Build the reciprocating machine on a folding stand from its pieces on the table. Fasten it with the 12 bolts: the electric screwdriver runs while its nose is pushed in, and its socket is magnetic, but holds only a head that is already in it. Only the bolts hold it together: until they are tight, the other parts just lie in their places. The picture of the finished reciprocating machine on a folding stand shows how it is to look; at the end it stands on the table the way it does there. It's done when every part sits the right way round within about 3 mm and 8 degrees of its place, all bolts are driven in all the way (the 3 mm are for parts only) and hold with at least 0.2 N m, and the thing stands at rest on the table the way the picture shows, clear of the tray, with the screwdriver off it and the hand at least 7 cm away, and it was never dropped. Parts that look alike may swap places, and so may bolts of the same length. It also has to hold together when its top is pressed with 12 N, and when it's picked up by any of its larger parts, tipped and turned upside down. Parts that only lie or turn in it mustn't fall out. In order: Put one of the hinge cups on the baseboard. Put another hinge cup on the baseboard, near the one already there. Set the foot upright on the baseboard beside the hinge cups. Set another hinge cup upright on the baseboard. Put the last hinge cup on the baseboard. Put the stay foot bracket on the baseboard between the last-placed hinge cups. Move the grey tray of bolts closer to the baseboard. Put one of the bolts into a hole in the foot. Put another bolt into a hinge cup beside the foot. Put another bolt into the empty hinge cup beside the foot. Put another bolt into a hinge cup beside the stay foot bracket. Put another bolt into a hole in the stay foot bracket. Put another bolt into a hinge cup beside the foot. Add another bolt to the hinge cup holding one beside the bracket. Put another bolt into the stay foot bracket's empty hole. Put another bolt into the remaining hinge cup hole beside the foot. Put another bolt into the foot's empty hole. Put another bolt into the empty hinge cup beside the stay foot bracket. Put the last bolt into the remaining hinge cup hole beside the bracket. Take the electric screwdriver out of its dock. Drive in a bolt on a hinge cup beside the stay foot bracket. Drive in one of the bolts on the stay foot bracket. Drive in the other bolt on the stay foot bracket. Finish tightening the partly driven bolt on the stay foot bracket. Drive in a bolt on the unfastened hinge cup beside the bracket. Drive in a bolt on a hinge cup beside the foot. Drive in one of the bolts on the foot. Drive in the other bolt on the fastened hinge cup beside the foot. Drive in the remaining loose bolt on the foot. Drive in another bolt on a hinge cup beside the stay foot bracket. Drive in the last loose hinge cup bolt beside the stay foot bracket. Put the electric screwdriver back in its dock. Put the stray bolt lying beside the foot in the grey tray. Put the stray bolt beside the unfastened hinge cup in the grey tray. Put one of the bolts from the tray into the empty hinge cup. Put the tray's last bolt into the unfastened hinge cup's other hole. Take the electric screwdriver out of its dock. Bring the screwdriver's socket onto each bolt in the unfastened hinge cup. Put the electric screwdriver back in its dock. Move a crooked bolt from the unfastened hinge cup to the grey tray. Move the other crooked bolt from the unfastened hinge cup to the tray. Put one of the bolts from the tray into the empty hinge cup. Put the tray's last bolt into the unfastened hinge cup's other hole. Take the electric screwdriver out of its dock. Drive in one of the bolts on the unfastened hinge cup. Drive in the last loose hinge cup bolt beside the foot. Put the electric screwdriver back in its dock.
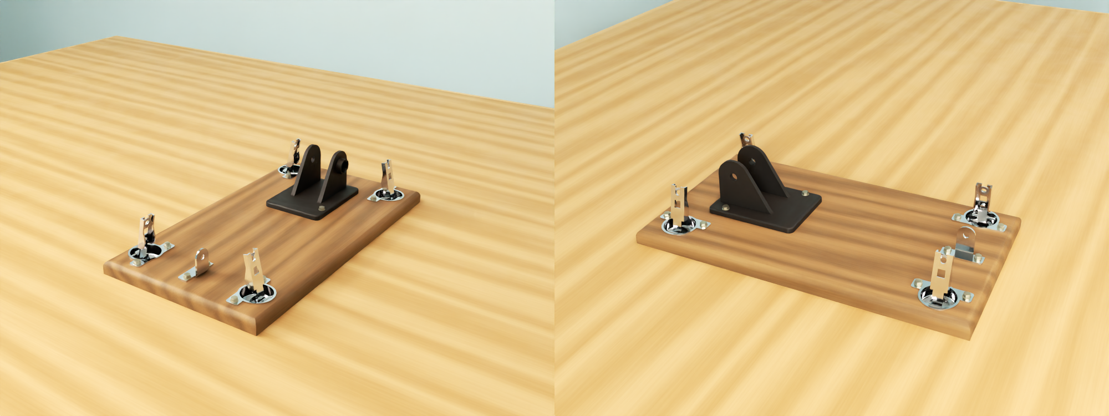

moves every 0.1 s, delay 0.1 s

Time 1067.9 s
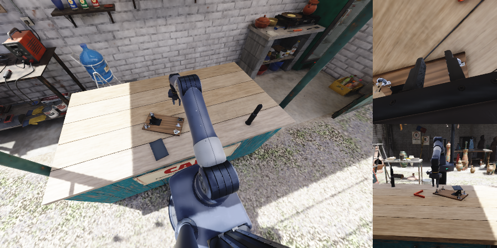C555 R480685427500600499598500480036e502585357

B500536500
B500548500
B500555500
B500560500
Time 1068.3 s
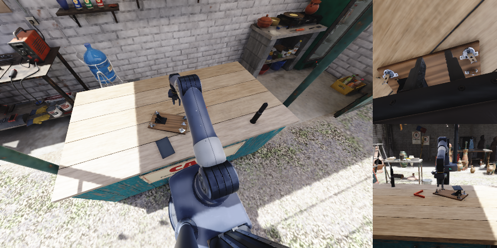C555 R479683427500600499598500480036e500584356

B500559500
B500557500
B500550500
B500540500
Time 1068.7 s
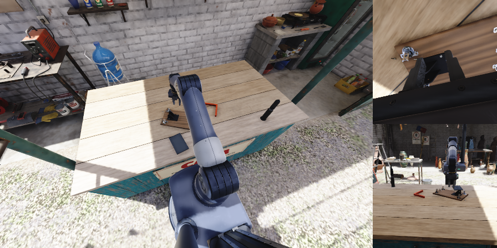C556 R481688424500600499598500479036e501588353

B500528500
B500514500
hold
hold
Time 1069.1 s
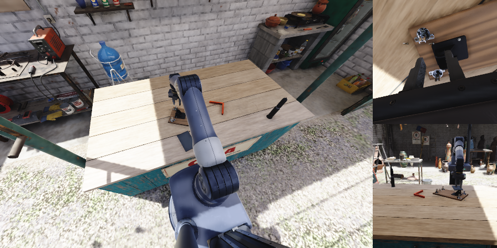C555 R485683426500600500598500480036e506583355

hold
hold
hold
hold
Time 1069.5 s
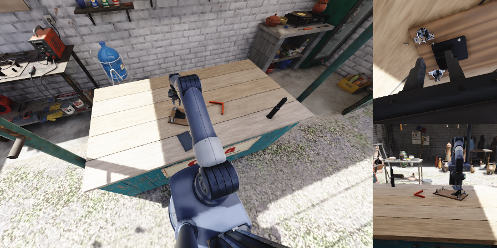C555 R484683425500600499598500480036e506583355

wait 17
R501502499
R501508500
R501514500501500500500
R501519500
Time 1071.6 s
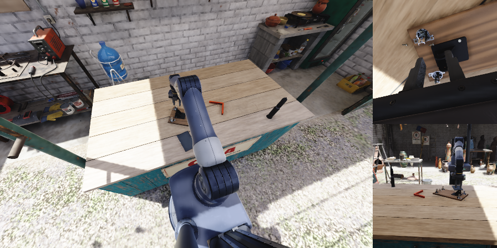C555 R485685426500600500598500480036e506584355

R501518500
R501514500
R501508500
R501503499
